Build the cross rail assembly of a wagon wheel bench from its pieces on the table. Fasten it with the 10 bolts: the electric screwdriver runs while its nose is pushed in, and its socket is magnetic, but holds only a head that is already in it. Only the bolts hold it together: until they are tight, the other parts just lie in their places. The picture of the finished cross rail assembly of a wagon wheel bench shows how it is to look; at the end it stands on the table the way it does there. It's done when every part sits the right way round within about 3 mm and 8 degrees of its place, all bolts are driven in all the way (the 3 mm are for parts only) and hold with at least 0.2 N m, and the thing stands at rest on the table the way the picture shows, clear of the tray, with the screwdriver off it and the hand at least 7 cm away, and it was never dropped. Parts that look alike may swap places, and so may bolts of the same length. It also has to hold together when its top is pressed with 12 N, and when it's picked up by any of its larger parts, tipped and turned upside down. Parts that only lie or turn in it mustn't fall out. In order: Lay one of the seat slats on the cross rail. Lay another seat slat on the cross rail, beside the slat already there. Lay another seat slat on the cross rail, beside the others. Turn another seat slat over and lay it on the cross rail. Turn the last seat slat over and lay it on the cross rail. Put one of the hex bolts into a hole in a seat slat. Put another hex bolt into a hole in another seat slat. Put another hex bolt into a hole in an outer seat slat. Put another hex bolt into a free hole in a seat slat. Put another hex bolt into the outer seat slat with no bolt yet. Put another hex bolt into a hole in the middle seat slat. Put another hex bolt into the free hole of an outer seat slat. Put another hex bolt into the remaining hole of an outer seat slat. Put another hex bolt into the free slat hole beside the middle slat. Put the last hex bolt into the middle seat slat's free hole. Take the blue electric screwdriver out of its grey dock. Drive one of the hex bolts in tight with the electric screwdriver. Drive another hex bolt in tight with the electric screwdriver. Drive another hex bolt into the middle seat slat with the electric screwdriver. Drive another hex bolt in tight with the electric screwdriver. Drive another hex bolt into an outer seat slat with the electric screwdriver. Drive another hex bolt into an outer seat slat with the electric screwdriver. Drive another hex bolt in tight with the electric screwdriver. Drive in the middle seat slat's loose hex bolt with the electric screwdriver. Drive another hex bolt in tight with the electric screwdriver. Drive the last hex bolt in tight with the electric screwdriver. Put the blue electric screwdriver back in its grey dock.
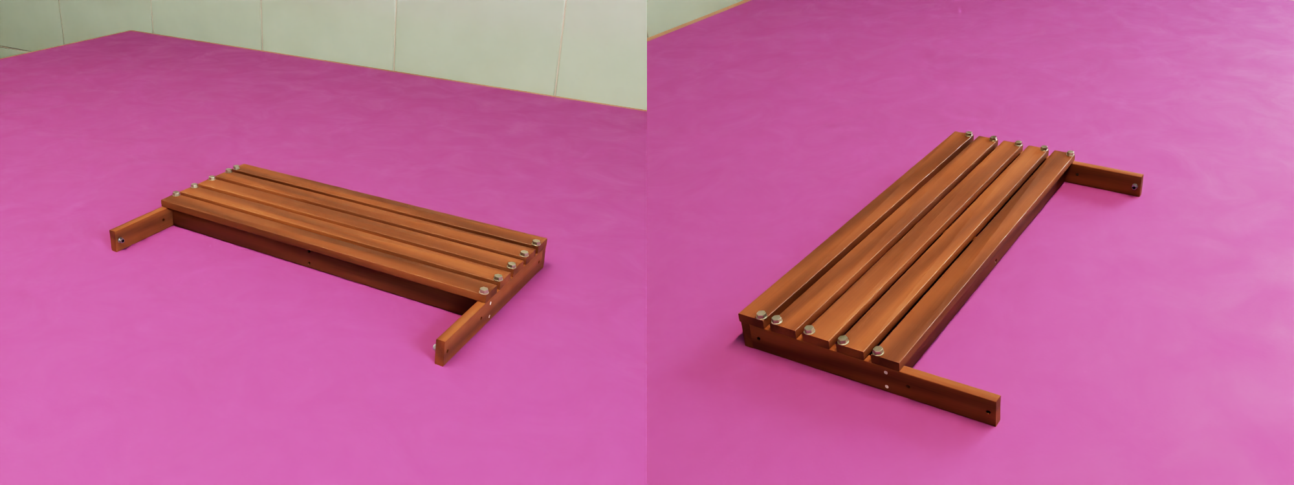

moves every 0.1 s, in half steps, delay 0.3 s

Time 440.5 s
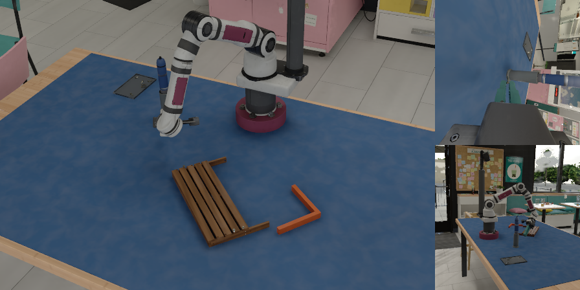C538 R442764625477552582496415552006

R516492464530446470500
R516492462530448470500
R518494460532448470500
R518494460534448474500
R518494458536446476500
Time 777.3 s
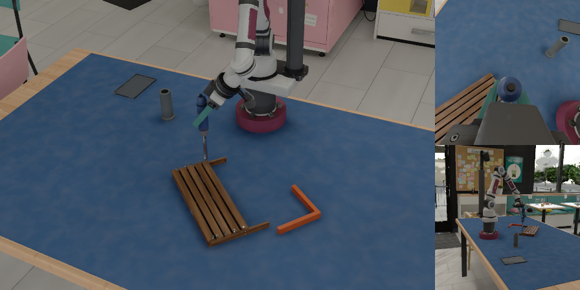C538 R471738586446582519533500594030

hold
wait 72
R504502500
R506506498
hold
R502502500
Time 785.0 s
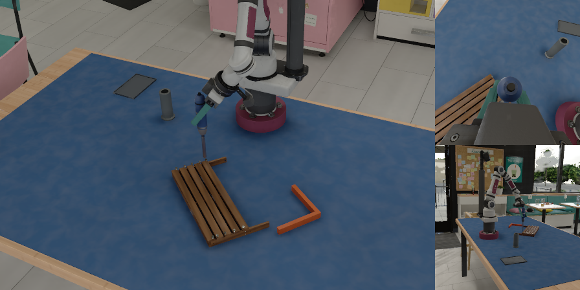C538 R470737587446582519533500594030

R500502500
R500504500
hold
R502502500
R500504500
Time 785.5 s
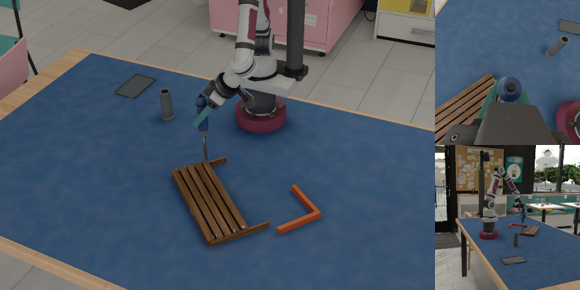C538 R471739586446582519533500594030

R500504500
hold
hold
hold
hold
hold
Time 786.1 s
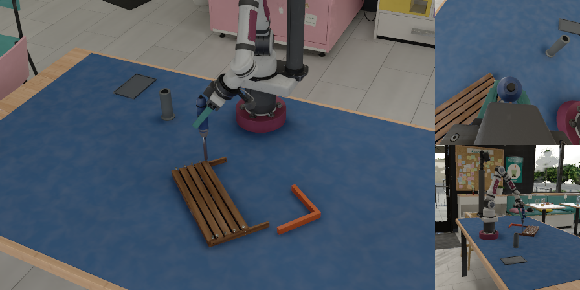C538 R471739586446582519533500594030

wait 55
R500502502500506500500
R500502504500518500500
R502502504500530500500
R502502504500534500500
R502502504498534500500
R502502504498534500500
R504502504498534500500
R504500504500534500500
